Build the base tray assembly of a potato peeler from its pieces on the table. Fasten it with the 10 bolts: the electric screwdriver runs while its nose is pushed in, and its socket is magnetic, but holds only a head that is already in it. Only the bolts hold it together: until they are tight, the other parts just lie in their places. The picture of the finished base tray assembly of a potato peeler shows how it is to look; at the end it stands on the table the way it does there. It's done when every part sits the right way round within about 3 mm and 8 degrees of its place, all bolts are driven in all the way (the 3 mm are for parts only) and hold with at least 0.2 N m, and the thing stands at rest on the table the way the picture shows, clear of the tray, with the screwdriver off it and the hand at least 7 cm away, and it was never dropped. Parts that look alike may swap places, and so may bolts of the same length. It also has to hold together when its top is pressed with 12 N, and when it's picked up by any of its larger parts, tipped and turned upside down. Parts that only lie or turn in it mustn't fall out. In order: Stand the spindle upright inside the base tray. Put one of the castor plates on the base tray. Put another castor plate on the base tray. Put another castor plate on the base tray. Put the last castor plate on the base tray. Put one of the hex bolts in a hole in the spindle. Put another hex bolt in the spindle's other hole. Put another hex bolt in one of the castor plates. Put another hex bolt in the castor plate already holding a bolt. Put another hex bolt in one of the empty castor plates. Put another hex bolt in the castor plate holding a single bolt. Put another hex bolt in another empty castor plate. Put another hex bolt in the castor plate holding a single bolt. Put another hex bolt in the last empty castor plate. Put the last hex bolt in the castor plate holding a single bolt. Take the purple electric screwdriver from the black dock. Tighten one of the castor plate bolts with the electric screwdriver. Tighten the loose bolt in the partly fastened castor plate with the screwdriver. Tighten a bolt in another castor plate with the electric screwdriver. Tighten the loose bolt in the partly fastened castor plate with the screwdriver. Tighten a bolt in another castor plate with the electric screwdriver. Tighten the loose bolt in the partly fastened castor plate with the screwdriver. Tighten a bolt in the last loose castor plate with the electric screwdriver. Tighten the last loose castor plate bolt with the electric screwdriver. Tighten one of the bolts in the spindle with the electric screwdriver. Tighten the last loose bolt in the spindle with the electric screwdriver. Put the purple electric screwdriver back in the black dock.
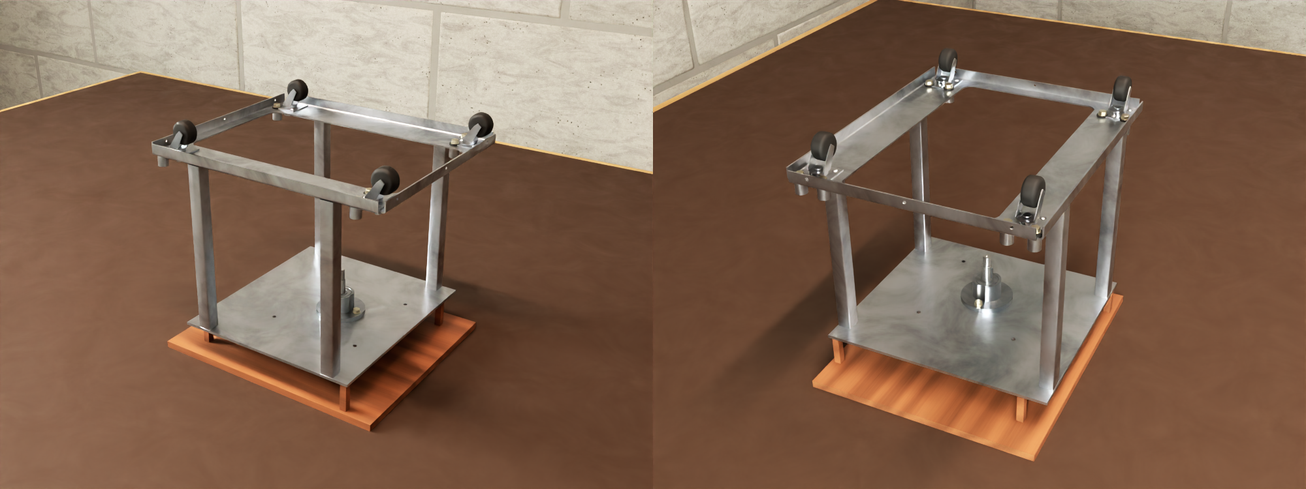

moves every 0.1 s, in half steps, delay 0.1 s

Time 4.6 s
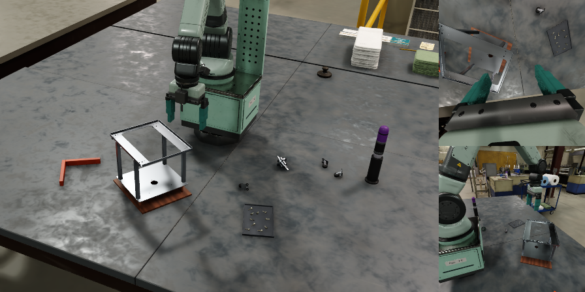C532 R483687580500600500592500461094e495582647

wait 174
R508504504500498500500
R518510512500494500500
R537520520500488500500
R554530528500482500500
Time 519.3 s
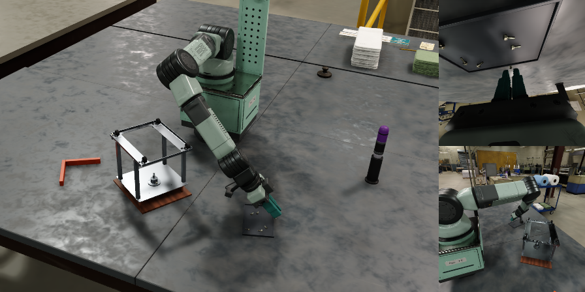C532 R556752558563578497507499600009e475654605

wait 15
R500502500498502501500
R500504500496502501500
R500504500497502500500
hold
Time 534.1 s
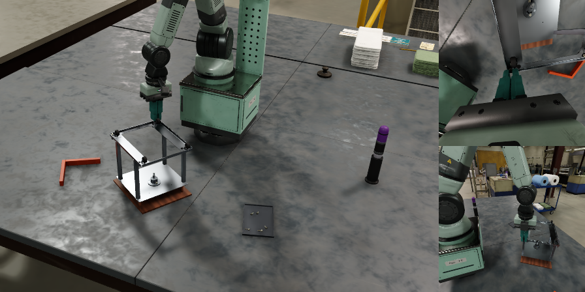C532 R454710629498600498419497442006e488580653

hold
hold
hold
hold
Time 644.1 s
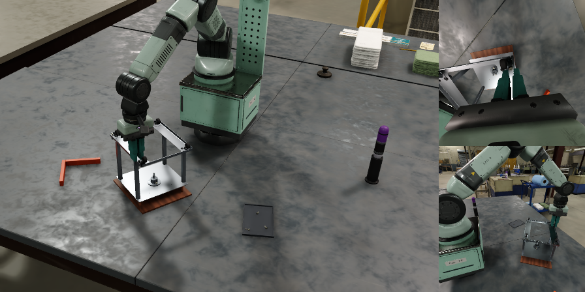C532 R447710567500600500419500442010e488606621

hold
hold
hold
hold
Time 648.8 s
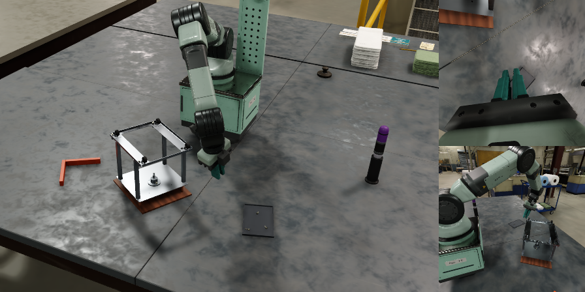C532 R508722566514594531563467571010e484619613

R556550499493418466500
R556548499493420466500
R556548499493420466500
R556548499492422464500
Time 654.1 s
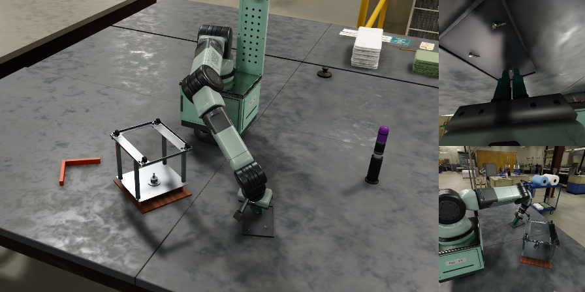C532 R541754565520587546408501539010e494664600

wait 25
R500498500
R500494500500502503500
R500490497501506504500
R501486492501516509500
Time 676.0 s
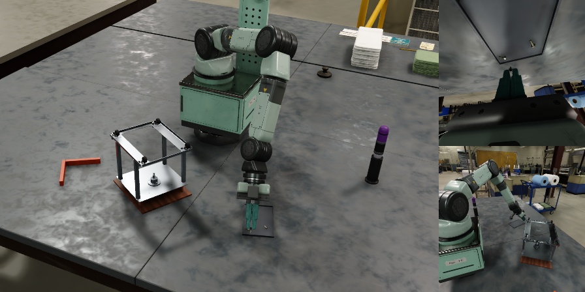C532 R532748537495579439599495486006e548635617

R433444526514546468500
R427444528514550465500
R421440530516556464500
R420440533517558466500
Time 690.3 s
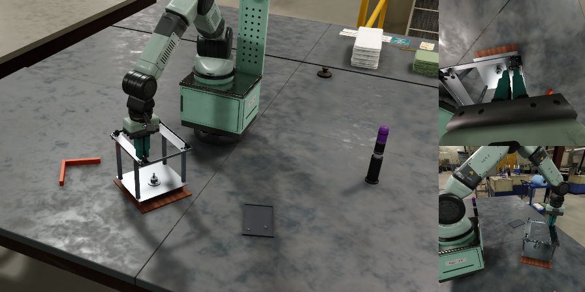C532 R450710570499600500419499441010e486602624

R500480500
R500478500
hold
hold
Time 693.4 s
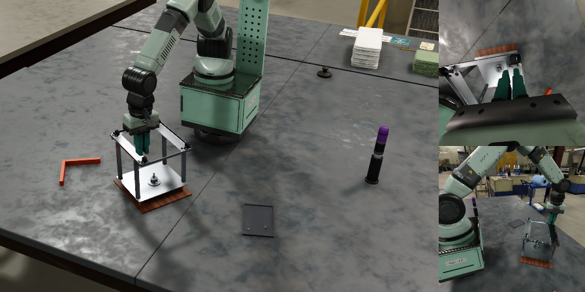C532 R450707570499600500419499441014e487600626

R497502492
R497502490502502499500
R503504483
R509504479
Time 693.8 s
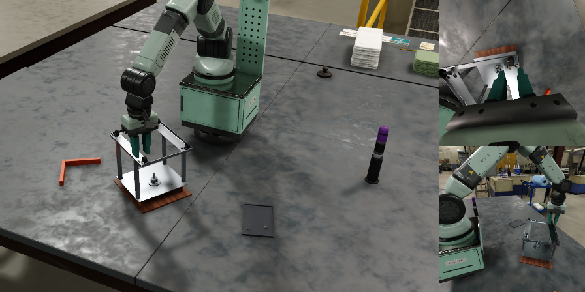C532 R450707568500600500419500442026e486602624

R514506475
R515506480
R511504485
R507502490
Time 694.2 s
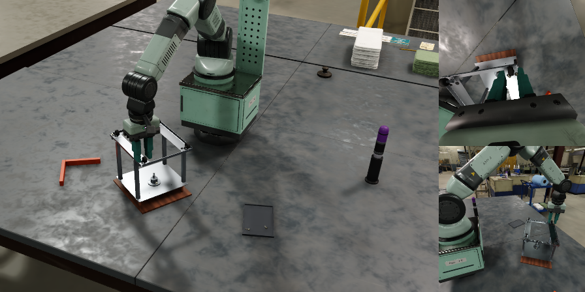C532 R452708564500600501419500442026e487605622

R504502495
R502504499
hold
R500502500
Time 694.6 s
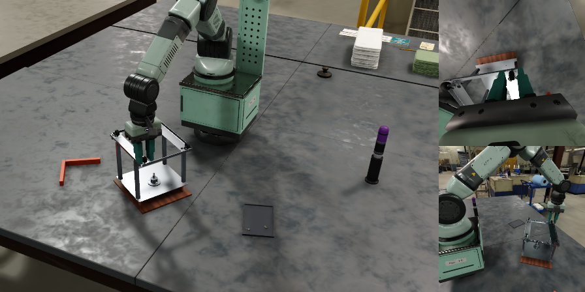C532 R453709562500600501418500442026e488605621

R500502500
R500502500500500500497
hold
hold
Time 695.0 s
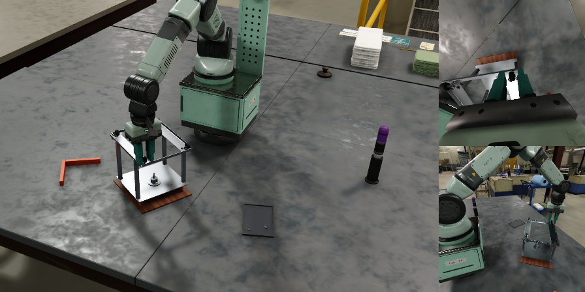C532 R453709562500600500419500442026e488606621

R500500500500500500497
hold
R500500500500500500497
hold
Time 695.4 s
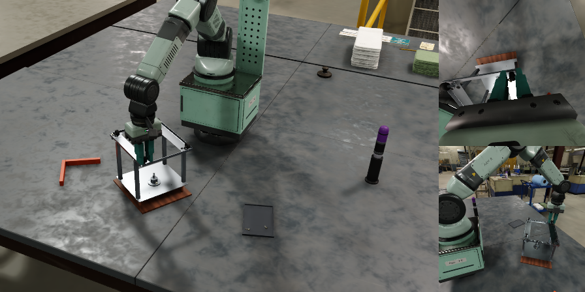C532 R453709562500600500418500442020e488606621

R500500500500500500497
hold
R500500500500500500497
hold
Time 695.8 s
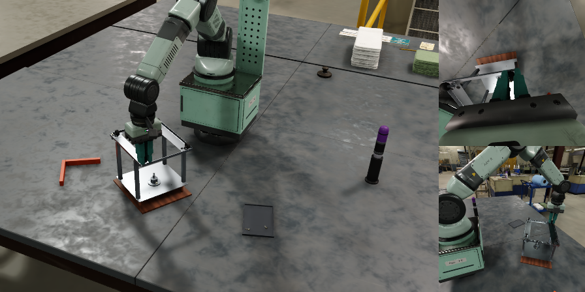C532 R453709562500600500418500442014e488606621

R500500500500500500497
hold
hold
hold
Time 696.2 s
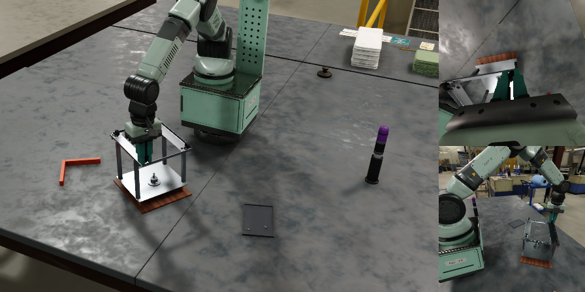C532 R453709562500600500418500442012e488606621

R500498500
R500496500
R500494500
R500494500
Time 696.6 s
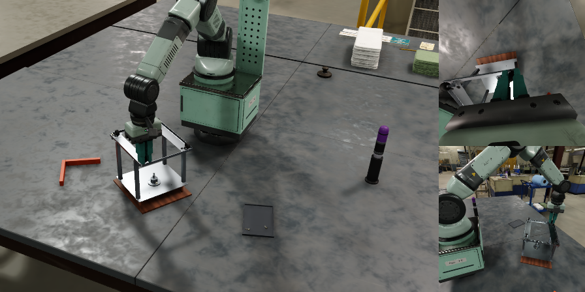C532 R453709562500600500418500442012e488605621

R500494500
R499496498
hold
hold
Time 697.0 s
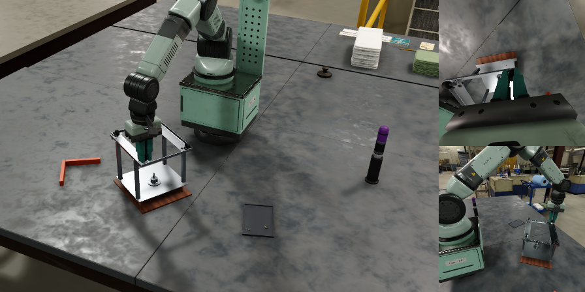C532 R453708562500600500419500442012e488605621

hold
R500502500
hold
R501504502
hold
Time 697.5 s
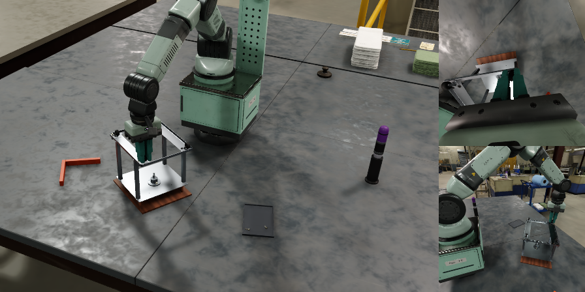C532 R453708562500600500418500442012e488605621

R500502500
R500502500
hold
R500502500
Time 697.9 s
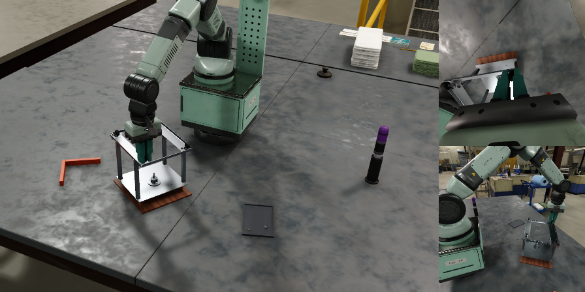C532 R453709562500600500418500442012e488605621

R500502500
R500502500
R500502500
hold
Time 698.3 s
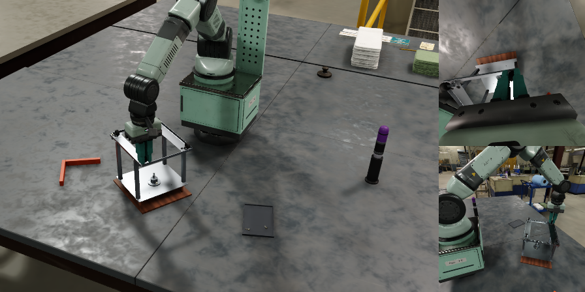C532 R453709562500600500418500442012e488606621

hold
hold
hold
hold
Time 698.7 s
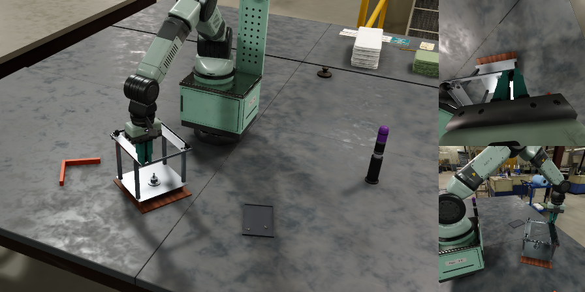C532 R453709562500600500418500442012e488606621

hold
hold
R500502500
R500504500
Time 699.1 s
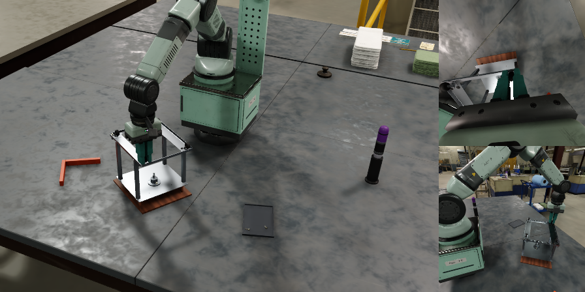C532 R453709562500600500418500442012e488606621

R500504500
R500506500
R500504500
hold
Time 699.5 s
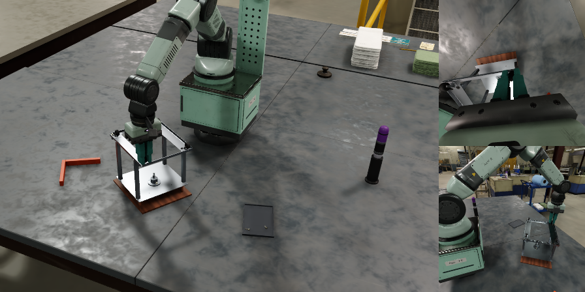C532 R453709562500600500418500442012e488606621

hold
hold
hold
hold
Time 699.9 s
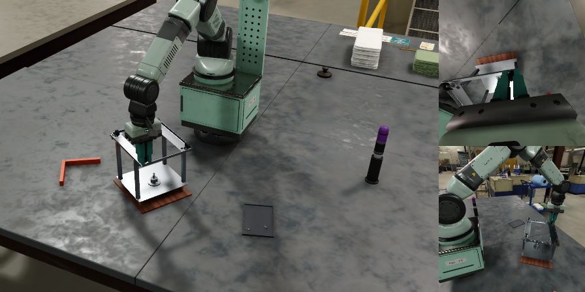C532 R453709562500600500418500442012e488606621

hold
hold
hold
R500504500500500500522
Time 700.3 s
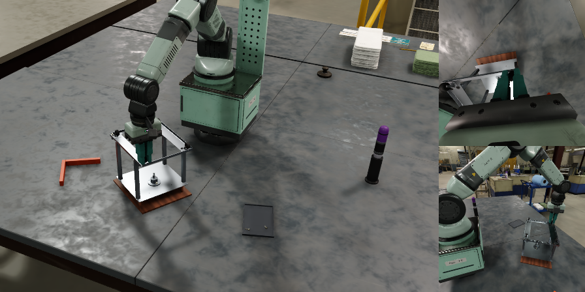C532 R453709562500600500418500442012e488606621

hold
hold
hold
hold
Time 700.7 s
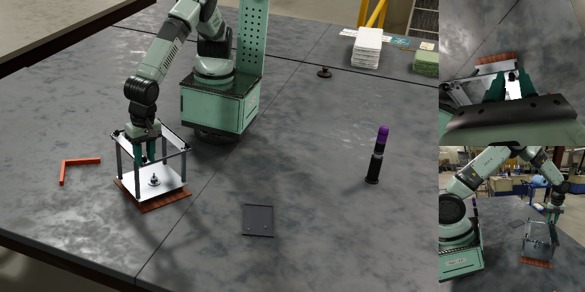C532 R453710562500600501418500442034e488606621

hold
R500498500
R500494500
R500488500
R500482500
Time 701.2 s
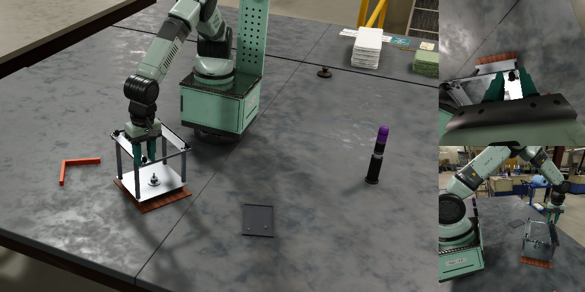C532 R453709562500600500418500442034e488606621

R500478500
R500482500
R500488500
hold
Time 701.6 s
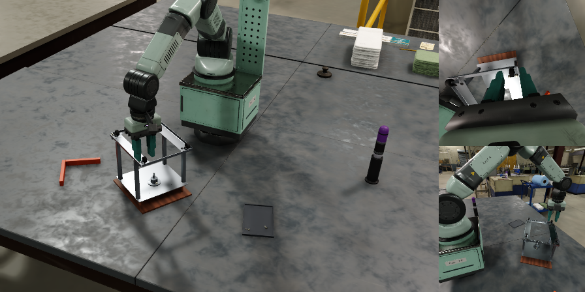C532 R453705562500600500418500442034e488604622

R500498500
hold
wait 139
R503496498
R508490497
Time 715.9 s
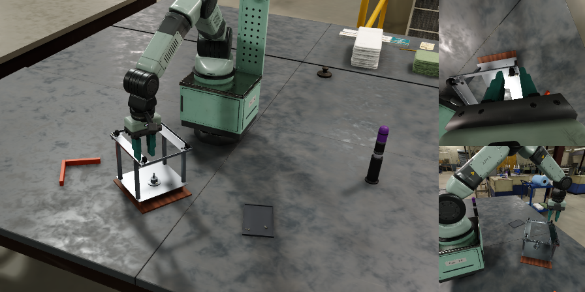C532 R453705562500600500418500442034e488604622

R521484495501496502500
R541482493503494505500
R562492487506492508500
R579508483507490510497
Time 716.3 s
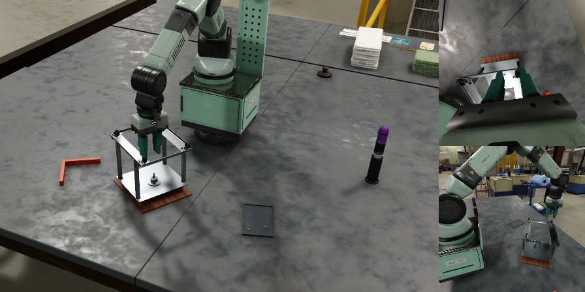C532 R459702561497600502420499440034e492602623

R585528481509488509500
R588546482509488509500
R583556482507490510497
R586562483507490510500
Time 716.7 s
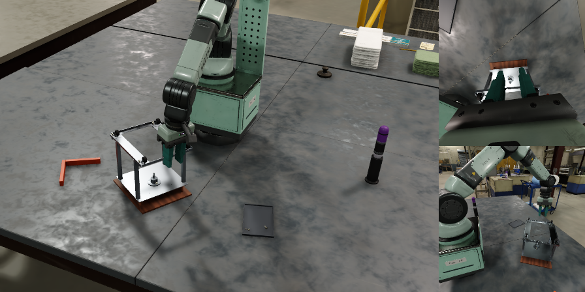C532 R477708557490599507426498433028e503606619

R582564483507490507497
R579566483507490507500
R580566482509490509497
R582566481509490509500
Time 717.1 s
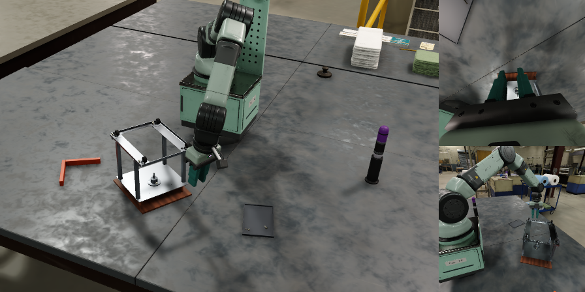C532 R492720554484598511430497429025e515617613

R578564481507490507497
R580566482507490507500
R580568482507490507497
R580566482507490507500
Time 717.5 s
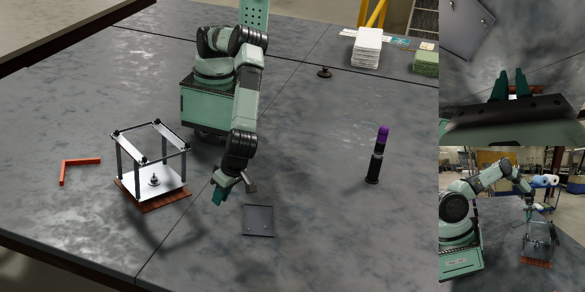C532 R511736549477596517436498423016e526633608

R577562484507490507497
R570556484507492507500
R552544487506494505497
R539534492504496502500
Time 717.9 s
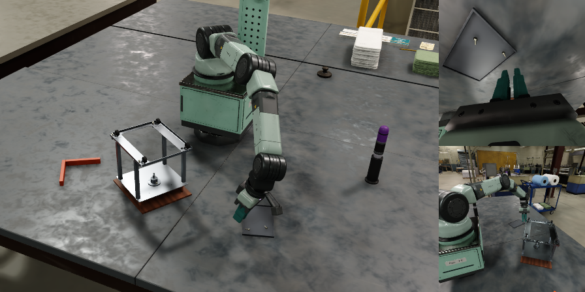C532 R525747546471594520441499419013e533653606

R519518496503498500500
hold
hold
hold
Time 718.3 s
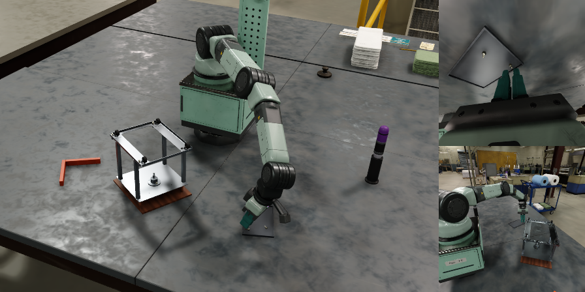C532 R530751545469593522443500418010e534664605

hold
R502500499
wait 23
R500502500500498500500
R500506500500490500500
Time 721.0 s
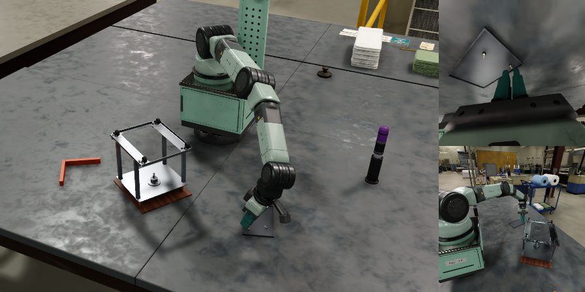C532 R530752545470593522443500418010e534664605

R499510498500482500500
R499510498500480500500
R496510498500482500500
R499508498500488500500
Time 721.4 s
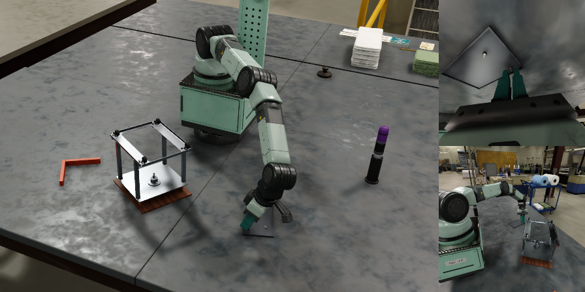C532 R530754545467593518453501412010e535663606

R500506500
R500504500
R500504500
hold
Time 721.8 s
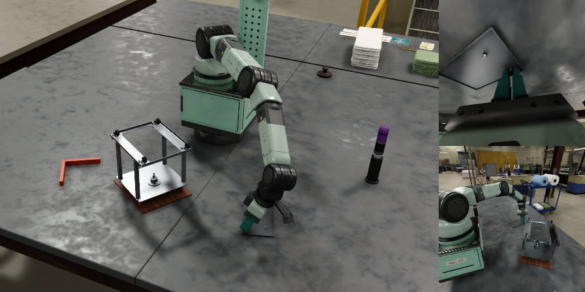C532 R530755544466593517456501410010e535663606

R500502500
R500500500499500498497
hold
hold
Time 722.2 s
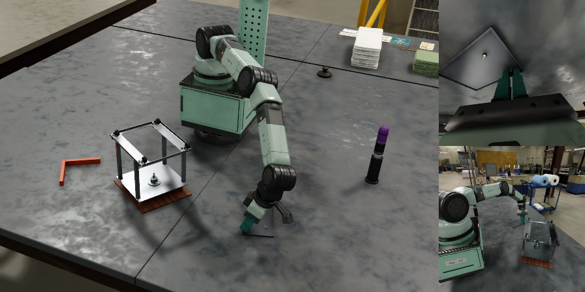C532 R530755545467593517456500410008e535663606

hold
R500500500
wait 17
R500498500
R500494500
R498490501498496494500
R496488501497490485500
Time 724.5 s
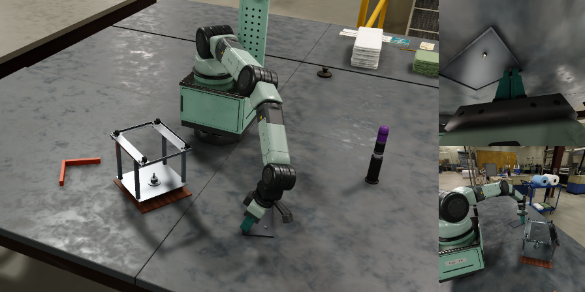C532 R530755545467593517456500410006e536662606

R492488503493484470500
R489492505491478457500
R487496507488472449500
R486502508486468446500
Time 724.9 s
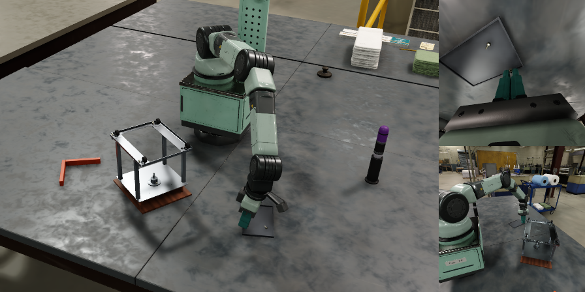C532 R528753545485598510467504406006e530647606

R487506507486470449500
R491508504487476458500
R495508503489484471500
R497508502494492485500
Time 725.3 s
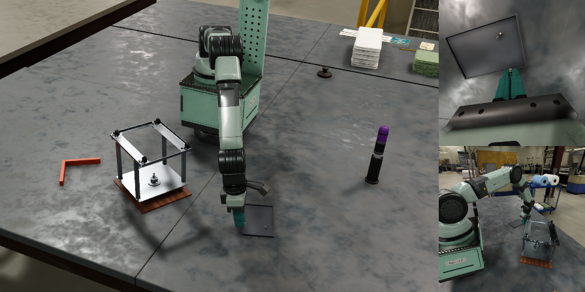C532 R526754547519598500488502401006e507638603

R498506501497496492500
hold
hold
R500500500
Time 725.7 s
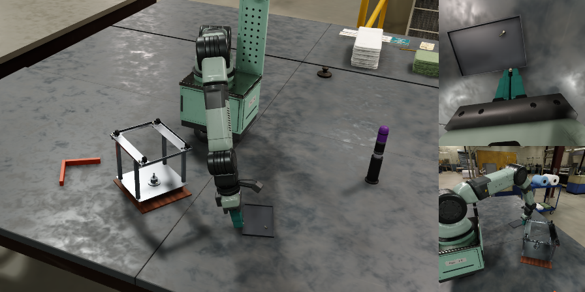C532 R525755547526596498493500400006e501638603

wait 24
R500502500
R499504498
R499504498498500501500
R500504500
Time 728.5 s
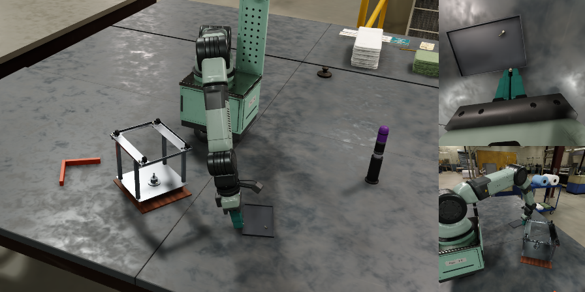C532 R525755547526596498493500400006e501639603

hold
hold
R500502500
hold
R500502500
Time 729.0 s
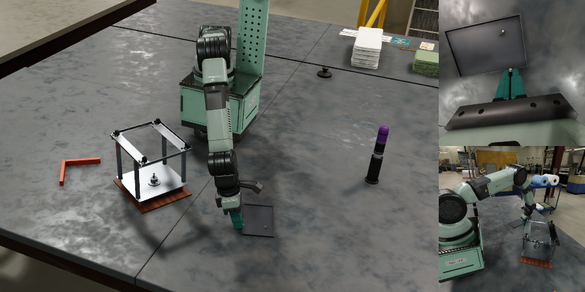C532 R525756547526597497493499400006e501639603

hold
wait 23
R500500500500500500504
hold
hold
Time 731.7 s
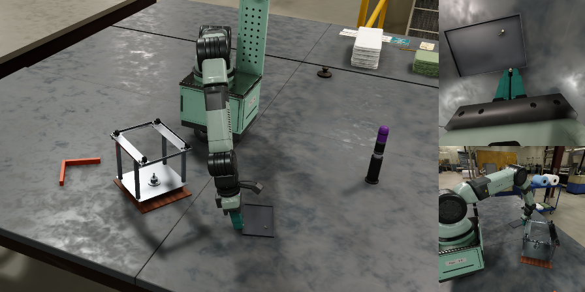C532 R525756547526597497493499400010e501639603

hold
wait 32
R500498500501500504500
R500496500501500509500
R500494500502500520500
